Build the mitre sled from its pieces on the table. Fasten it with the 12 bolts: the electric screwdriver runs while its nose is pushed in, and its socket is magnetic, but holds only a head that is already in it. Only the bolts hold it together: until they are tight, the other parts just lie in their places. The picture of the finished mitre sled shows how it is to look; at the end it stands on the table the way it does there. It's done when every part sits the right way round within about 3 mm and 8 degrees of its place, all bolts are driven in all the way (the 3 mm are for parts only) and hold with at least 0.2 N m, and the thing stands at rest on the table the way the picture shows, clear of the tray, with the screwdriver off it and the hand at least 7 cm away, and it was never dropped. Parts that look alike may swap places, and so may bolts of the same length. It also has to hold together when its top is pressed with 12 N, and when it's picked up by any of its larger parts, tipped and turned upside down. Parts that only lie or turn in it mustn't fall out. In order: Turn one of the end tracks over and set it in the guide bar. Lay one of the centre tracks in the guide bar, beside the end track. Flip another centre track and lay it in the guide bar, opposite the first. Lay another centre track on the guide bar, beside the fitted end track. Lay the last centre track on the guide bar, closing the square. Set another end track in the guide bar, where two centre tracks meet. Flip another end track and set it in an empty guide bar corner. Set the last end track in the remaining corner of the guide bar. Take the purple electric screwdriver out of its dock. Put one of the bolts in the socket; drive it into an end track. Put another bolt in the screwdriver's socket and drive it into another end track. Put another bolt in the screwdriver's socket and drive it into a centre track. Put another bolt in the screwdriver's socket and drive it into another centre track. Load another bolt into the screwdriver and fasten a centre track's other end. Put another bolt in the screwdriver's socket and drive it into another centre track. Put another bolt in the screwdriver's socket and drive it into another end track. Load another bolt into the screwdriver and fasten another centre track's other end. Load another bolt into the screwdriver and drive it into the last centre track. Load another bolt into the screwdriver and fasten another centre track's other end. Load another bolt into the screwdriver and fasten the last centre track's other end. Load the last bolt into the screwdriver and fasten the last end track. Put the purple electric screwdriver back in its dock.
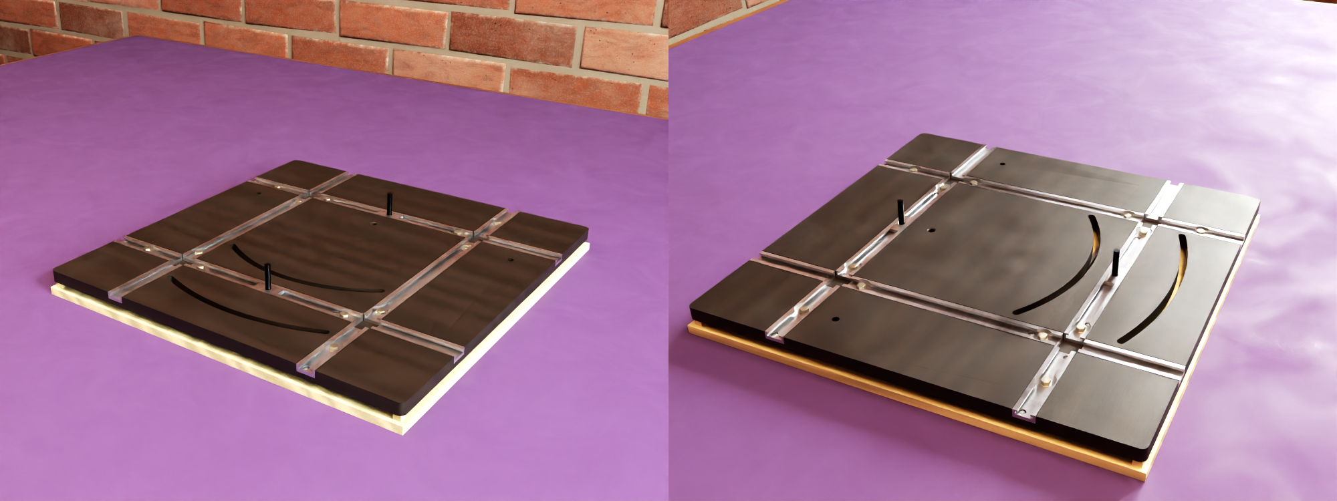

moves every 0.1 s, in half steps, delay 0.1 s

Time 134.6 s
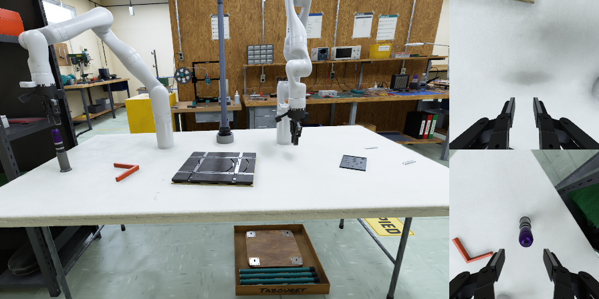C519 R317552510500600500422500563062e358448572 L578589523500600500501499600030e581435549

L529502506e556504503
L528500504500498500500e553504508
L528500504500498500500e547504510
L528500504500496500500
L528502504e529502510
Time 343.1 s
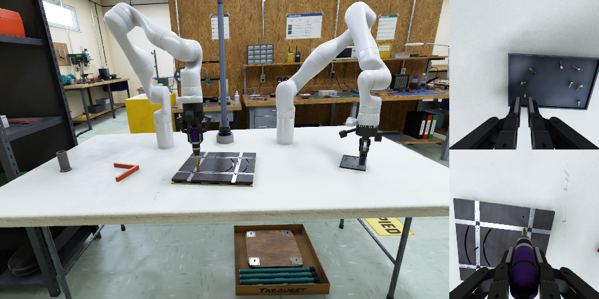C519 R470569478499600499400499503031e405458511 L635601484500600500545500589011e641462536

R500502498 L500494502
R500504500 L500496500
R498508502
R498510504
R498510502
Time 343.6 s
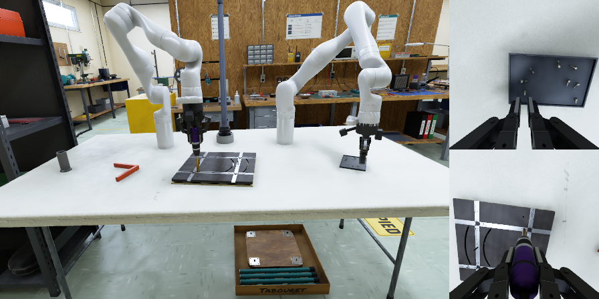C519 R470569478499600499400500503031e405458511 L635599484500600500545500589011e641462537

R498510502
hold
R498510502
hold
hold
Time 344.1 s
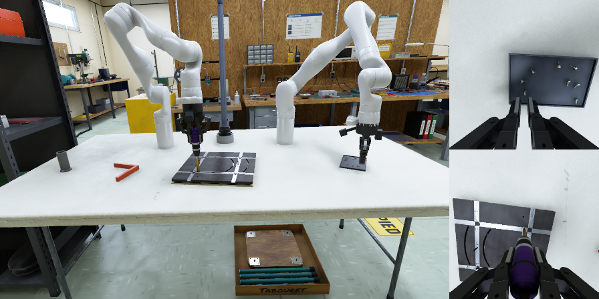C519 R470570478500600499400500504031e404458511 L635599484500600500545500589011e641462537

hold
hold
hold
hold
R498510502
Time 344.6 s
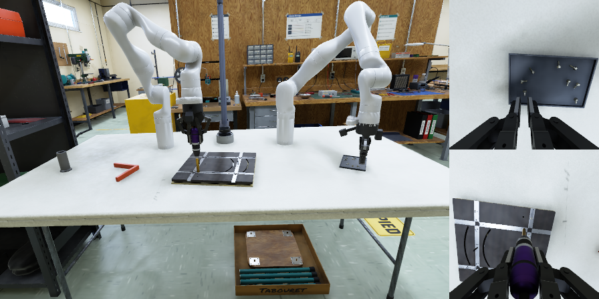C519 R470570478500600499400500504031e404458511 L635599484500600500545500589011e641462537

hold
hold
hold
hold
hold
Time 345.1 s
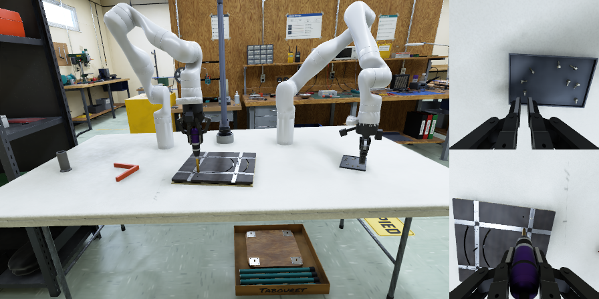C519 R470570478500600499400500503031e404458511 L635599484500600500545500589011e641462537

hold
R498510500
hold
hold
hold
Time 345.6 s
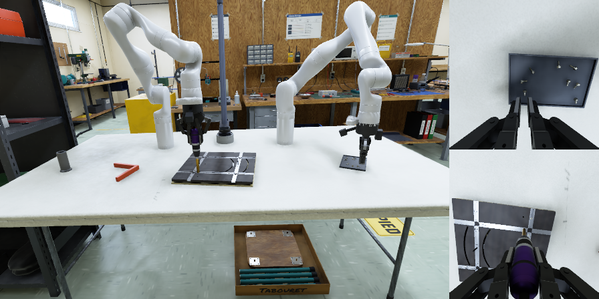C519 R470570478500600499400500503031e404458510 L635599484500600500545500589011e641462537

R498510502
hold
hold
hold
hold
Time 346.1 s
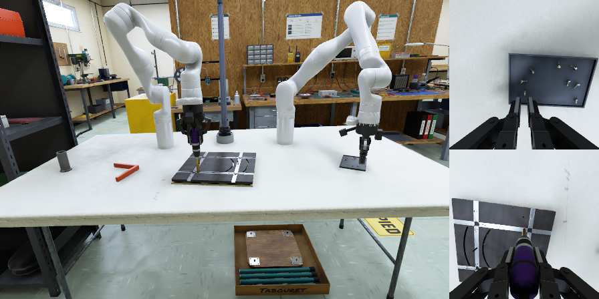C519 R470570478500600499400500503031e405458510 L635599484500600500545500589011e641462537

hold
hold
hold
hold
hold
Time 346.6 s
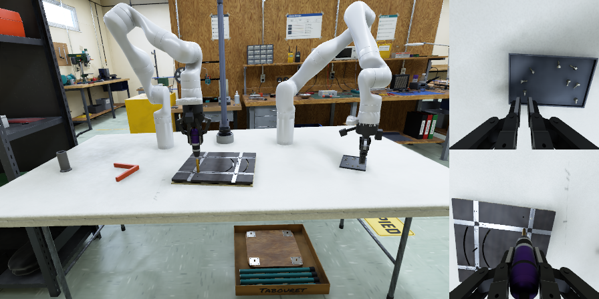C519 R470570478500600499400500503031e405458510 L635599484500600500545500589011e641462537

hold
hold
hold
hold
hold
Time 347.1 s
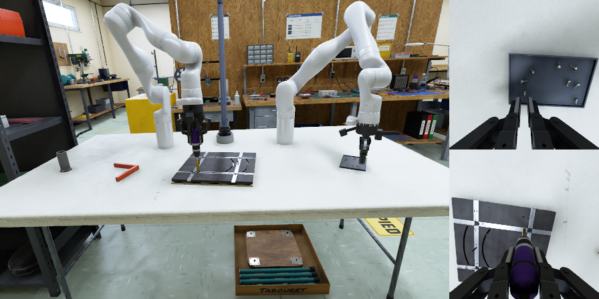C519 R470570478499600499400500503031e405458510 L635599484500600500545500589011e641462537

hold
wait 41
L500500500500500500503
R498504500 L502506500500502500500
R500500500 L502514500500504500500
R500496500 L502520500500504500500
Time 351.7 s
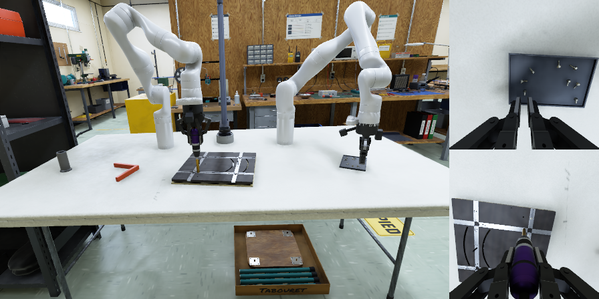C519 R470570478500600499400500503031e405458510 L635600484500600500546500589011e641462537

R502492500 L500518500500504500503
R502482500 L500512502502502500495
R502468498 L500508500
R506450502 L502504498
R512436505e501486516 L500504502
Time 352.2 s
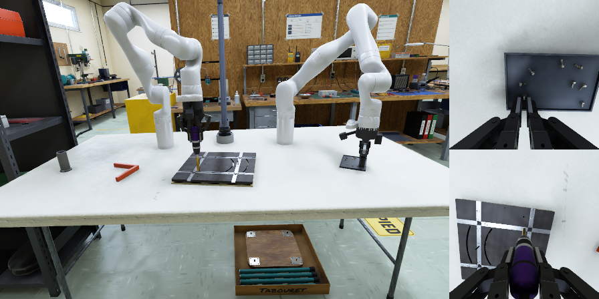C519 R470566478499600499400499503031e405457512 L636604484500600500548500588009e643464535

R531422512 L500502500
R550424520
R575440528
R589464531
R595486532
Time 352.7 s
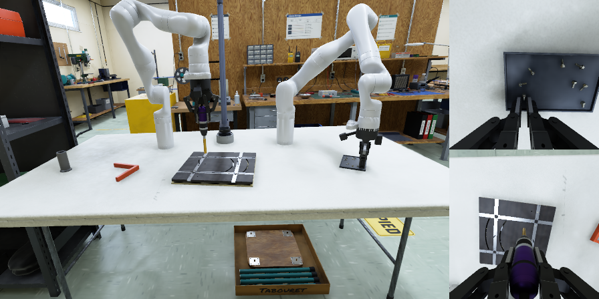C519 R478550481500600499400500504031e410453516 L636604484500600500548500588008e643465534

R597496534
R601498536
R601500536
R601500536
R597500534
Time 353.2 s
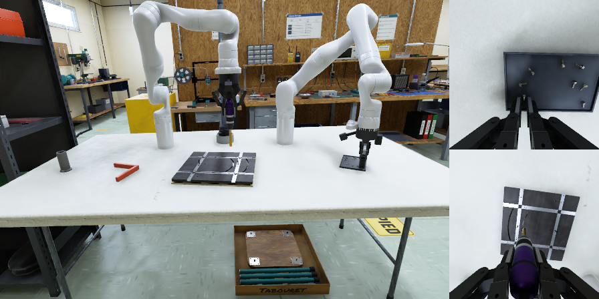C519 R506547491499600500400499504031e432457513 L636604484500600500548500588008e643465534

R597498534
R599498534
R591502533
R575506528
R554508518
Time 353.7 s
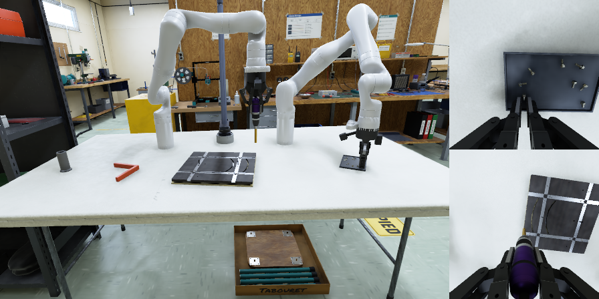C519 R532547500499600500400499503031e455465515 L636604484500600500548500588008e643465534

R535508511
R520506504
R510506503
R506502502
R502502502
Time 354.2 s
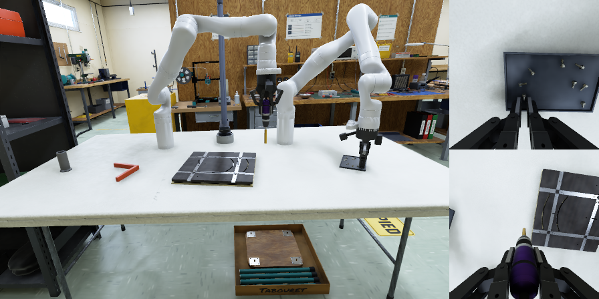C519 R541550503499600499400499504031e463469517 L636604484500600500548500588008e643465534

hold
R500500500
hold
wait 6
L500502500500500500492
hold
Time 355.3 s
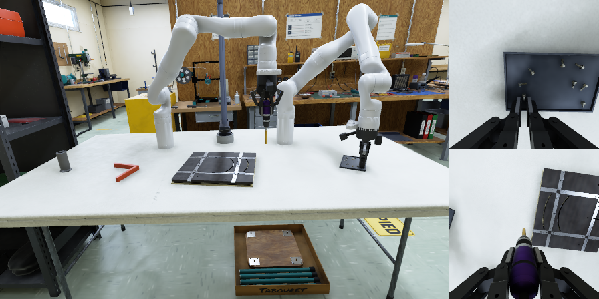C519 R541550504499600499400499503031e464469517 L636604484500600500548500588008e643465534

hold
hold
hold
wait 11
L500496502
L498484502
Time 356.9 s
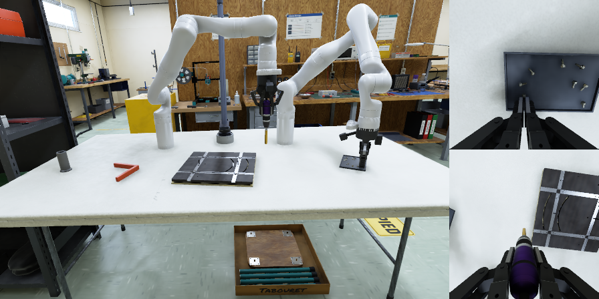C519 R541550504499600499400499503031e464469517 L636604484500600500548500588001e643465534

L494466500
L484446501500500502500
L466438507501498508500
L437446513502492520500
L411466521503488536500
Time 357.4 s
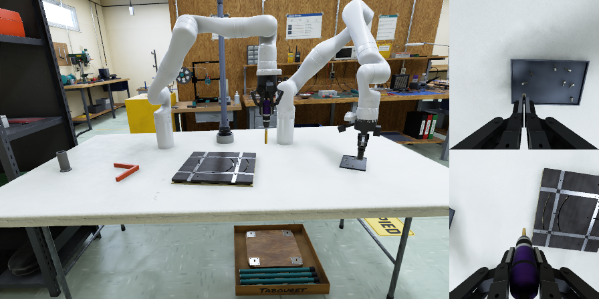C519 R541550504499600499400499503031e464469517 L632594484498600500547501588001e639459540

L398482526504484546500
L396490527504482552500
L394496525506482554500
L394498525509484555500
L392498525511484555500
